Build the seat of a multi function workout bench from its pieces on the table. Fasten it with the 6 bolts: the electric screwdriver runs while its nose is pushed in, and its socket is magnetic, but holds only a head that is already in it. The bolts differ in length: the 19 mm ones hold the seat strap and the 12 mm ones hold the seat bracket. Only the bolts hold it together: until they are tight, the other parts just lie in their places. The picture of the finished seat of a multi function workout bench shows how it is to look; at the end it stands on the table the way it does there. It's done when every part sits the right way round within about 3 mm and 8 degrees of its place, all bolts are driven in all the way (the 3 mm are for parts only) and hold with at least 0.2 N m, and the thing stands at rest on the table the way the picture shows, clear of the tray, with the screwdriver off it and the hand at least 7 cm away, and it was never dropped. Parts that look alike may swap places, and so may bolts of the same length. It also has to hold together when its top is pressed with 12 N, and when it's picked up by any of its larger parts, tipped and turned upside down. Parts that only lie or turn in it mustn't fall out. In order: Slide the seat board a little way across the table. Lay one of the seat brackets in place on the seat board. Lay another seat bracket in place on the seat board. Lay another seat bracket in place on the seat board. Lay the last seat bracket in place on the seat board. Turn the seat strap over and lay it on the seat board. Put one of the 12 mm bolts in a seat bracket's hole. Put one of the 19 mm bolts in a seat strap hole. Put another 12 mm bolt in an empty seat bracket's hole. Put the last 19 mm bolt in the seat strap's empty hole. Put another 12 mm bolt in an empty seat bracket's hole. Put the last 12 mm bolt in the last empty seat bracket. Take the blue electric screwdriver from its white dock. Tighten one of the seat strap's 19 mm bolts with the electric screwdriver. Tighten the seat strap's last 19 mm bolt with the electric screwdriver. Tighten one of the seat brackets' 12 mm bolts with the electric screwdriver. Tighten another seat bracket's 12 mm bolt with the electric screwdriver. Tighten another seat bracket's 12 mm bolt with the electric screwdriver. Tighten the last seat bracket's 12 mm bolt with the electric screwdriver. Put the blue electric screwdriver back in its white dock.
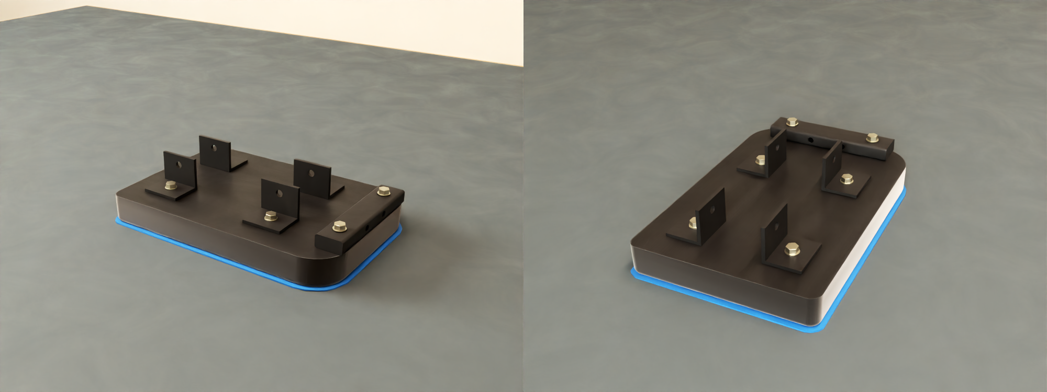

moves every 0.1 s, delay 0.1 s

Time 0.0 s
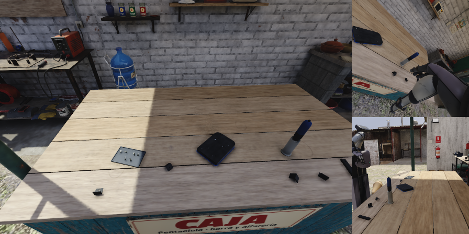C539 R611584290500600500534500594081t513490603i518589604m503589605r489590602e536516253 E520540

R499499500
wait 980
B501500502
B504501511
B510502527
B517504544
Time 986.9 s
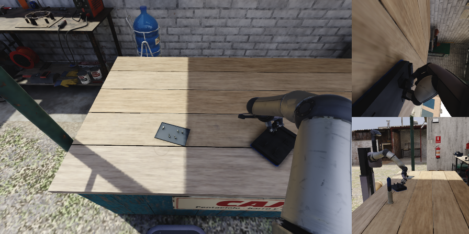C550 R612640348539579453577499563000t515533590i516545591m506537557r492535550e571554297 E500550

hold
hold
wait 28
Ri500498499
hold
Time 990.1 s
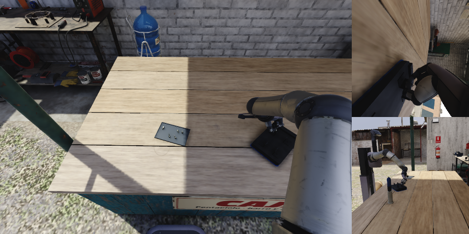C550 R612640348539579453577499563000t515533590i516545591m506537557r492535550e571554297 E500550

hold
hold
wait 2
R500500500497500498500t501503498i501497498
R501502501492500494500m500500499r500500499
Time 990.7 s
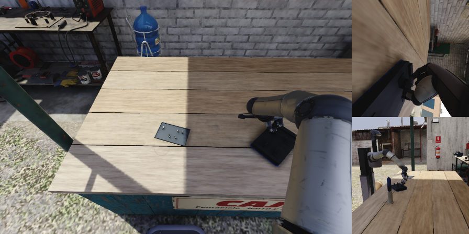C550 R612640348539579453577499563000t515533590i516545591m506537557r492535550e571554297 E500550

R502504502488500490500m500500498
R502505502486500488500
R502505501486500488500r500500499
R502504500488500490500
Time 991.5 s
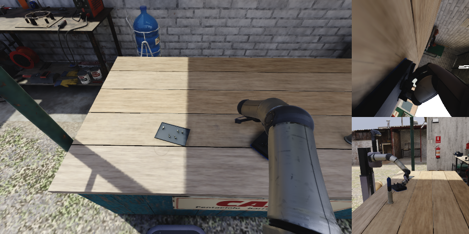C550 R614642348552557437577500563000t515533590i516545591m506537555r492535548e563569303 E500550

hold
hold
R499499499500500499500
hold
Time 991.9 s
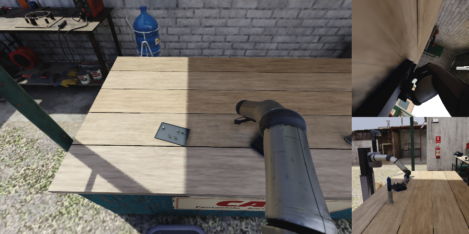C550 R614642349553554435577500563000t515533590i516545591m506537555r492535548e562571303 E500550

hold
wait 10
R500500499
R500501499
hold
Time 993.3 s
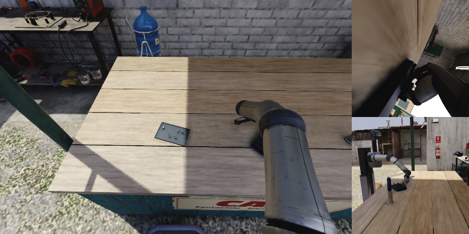C550 R614642349553554435577500563000t515533590i516545591m506537555r492535548e562571303 E500550

R500501500
hold
R499500500
R499500500499500499500
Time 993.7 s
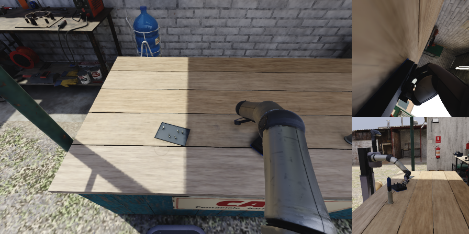C550 R614643349553554435578500563000t515533590i516545591m506537555r492535548e562572303 E500550

hold
R500500499
Rt501504499
R500500498
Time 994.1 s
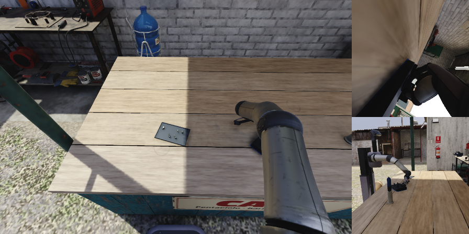C550 R614643349554553434578500563000t515533590i516545591m506537555r492535548e561573303 E500550

hold
hold
R500501499
hold
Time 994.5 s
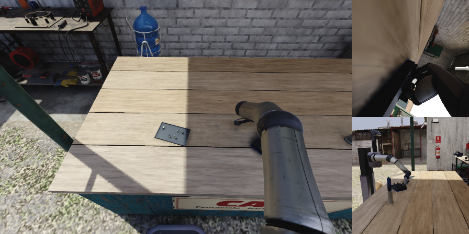C550 R614643349554553434577500563000t515533590i516545591m506537555r492535548e562573303 E500550

R499501499
hold
hold
hold
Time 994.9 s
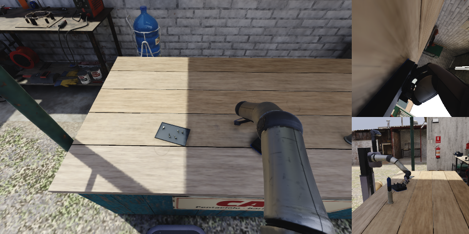C550 R614643349554553435577499563000t515534590i516545591m506537555r492535548e562573303 E500550

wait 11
Rt501503499i500497499
R499500500
Rt501502499i500498499m500500501r500500501
R499500501
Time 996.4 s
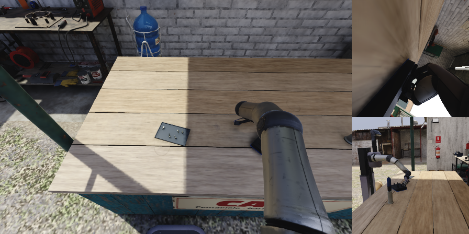C550 R614643349554553435577499563000t515533590i516545591m506537555r492535548e561573303 E500550

hold
R498498500m500500501r500500501
R499497500
R499495500
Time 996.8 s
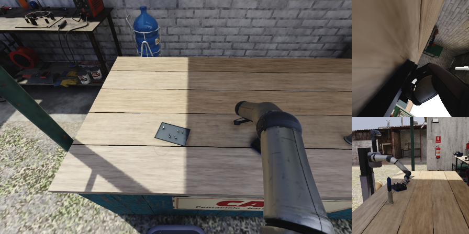C550 R614643349554553434578500563000t515533590i516545591m506537556r492535549e561573303 E500550

R499493499505500504500
R497492497510500508500
R496491496514500512500e520463489
R495491495516500513500
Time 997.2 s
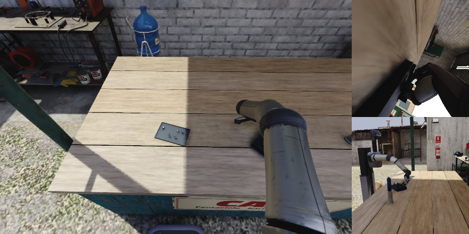C550 R614641349551560438577500563000t516533590i516545591m506537556r492535550e564566302 E500550

R495492496516500513500
R495493497515500512500
R496495498510500508500
Rt500503499
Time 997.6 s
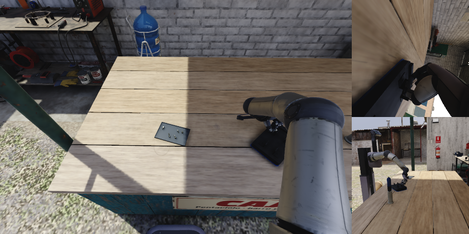C550 R612640348543574449577500563000t516533590i516545591m506537556r492535550e569557298 E500550

R499498499502500502500
hold
R499499499
hold
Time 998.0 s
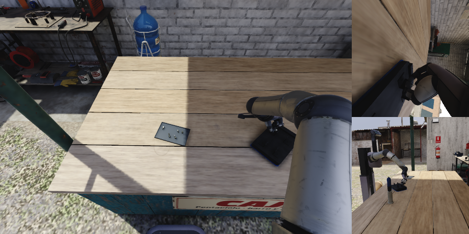C550 R612639348539579452577500563000t516534590i516545591m506537556r492535550e571554297 E500550

hold
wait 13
Rt499502498
hold
hold
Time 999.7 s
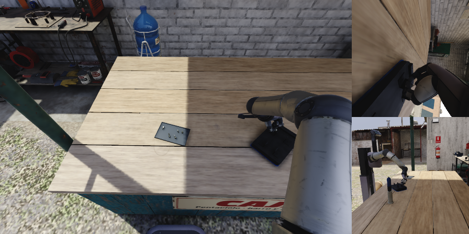C550 R612640348539579452577500563000t515533590i516545591m506537556r492535550e571554297 E500550

hold
hold
hold
hold
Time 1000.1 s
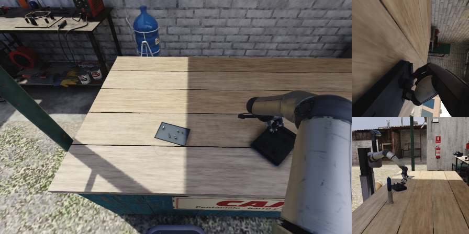C550 R612640348539579452577500563000t515533590i516545591m506537556r492535550e571554297 E500550

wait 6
Rt501503499
hold
hold
hold
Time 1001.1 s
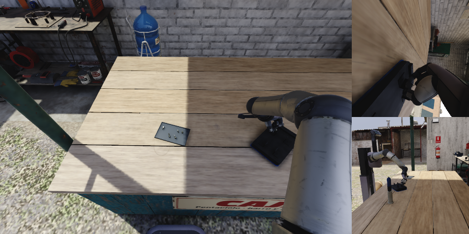C550 R612640348539579452577500563000t515533590i516546591m506537556r492535550e571554297 E500550

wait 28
R500494499
R501483497501501500500
R506470494503502502500
R515458489507503505500
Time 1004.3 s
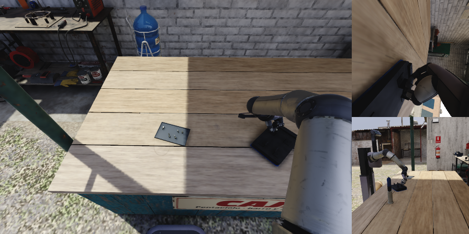C550 R612637348539579452578500563000t515534590i516546591m506537556r492535550e572551295 E500550

R524454482510504508500e531463462
R532458476514505511500
R536468471516506512500
R537480470517506512500
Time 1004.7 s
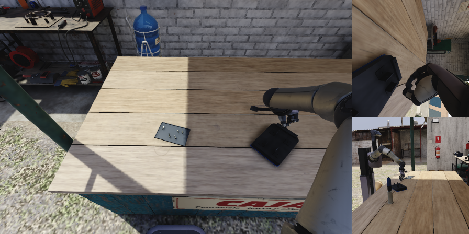C550 R620624343529587461580500560000t515534590i516546591m506537556r492535550e583540281 E500550

R538490469517506512500
R539498468518506512500e538502446
R539508468518506512500
R536521469518506511500
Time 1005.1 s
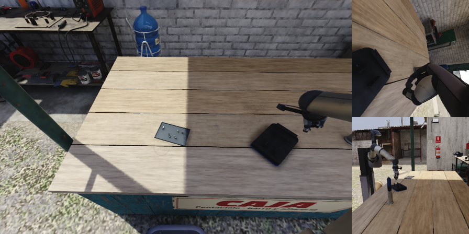C550 R632621333514596478584500554000t515534590i516546591m506537556r492535550e595539264 E500550

R531533473517505510500e521517471
R523541477513504507500
R516541483509503505500
R511536488505502503500
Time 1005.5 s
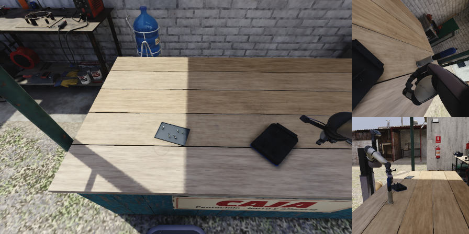C550 R642632325503600495587500549000t515534590i516546591m506537556r492535550e601545257 E500550

R507530493503501502500
R504522496
R501516498
R500512499
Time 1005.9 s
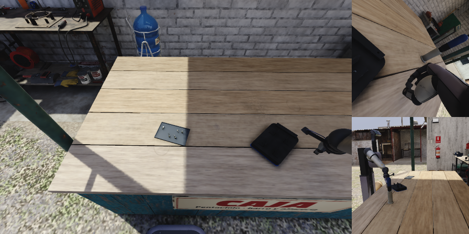C550 R644641323500600499588501548000t515534590i516546591m506537556r492535550e603550257 E500550

R499509500501500500500
R500507499
R500504499
hold
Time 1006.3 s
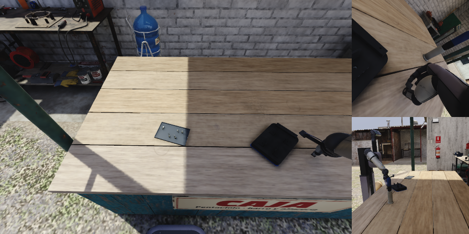C550 R645645323500600499588500548000t515534590i516546591m506537556r492535550e603552258 E500550

hold
hold
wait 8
Ri500498500
hold
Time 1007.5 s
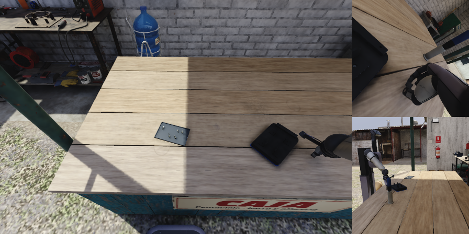C550 R645645323500600500588500548000t515534590i516546591m506537556r492535550e603552258 E500550

hold
R499500500
R498503500
R498506500i501497499
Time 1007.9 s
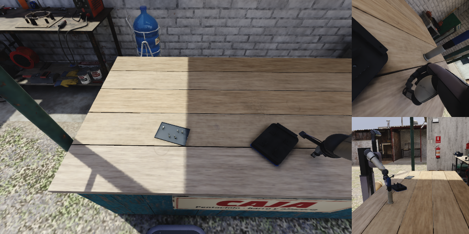C550 R645645323500600500588500548000t515534590i516545592m506537556r492535550e604552258 E500550

R499508499
R500509499
R499509500
R499509500
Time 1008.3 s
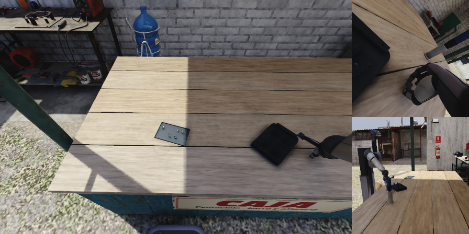C550 R645648323500600499588500548000t515534590i516545592m506537556r492535550e604554258 E500550

R498509500
R499508500
hold
R499503499
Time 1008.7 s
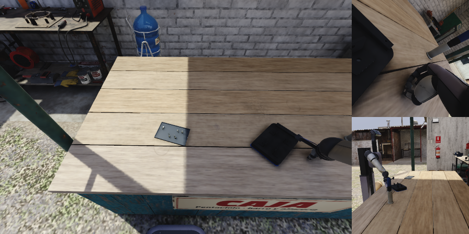C550 R644651323500600500588500548000t515533590i516545592m506537556r492535550e604556259 E500550

Ri500498499
hold
hold
hold
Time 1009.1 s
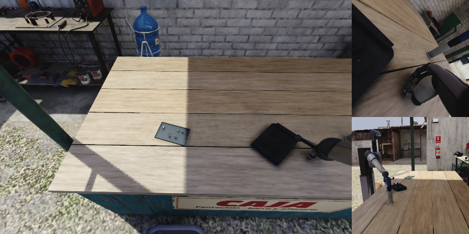C550 R645651323500600500588500548000t515533590i516545591m506537556r492535550e605556259 E500550

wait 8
Rt500501500i500499500
Rt500499500i500501500
Rt500498500i500502500
Rt500497500i500503500
hold
Rt500499500i500502501
